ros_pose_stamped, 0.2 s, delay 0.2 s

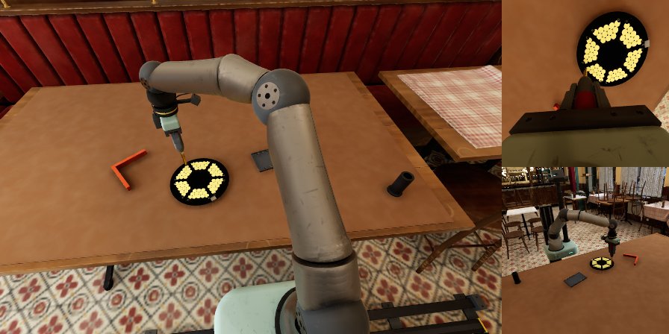R 573 319 136, 0 1 -100, -97 -25 0, 30. Base. Camera 9 141 652, 63 -7 -77, -12 -99 0
pose: {position: {x: 0.5733, y: 0.3193, z: 0.1358}, orientation: {x: -0.790, y: 0.613, z: 0.003, w: 0.002}}
gripper: {position: 0.0303}
base: {forward: 0.0000, left: 0.0000, turn_left: 0.000}

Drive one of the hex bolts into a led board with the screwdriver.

pose: {position: {x: 0.5730, y: 0.3195, z: 0.1288}, orientation: {x: -0.790, y: 0.613, z: 0.003, w: 0.002}}
gripper: {position: 0.0002}
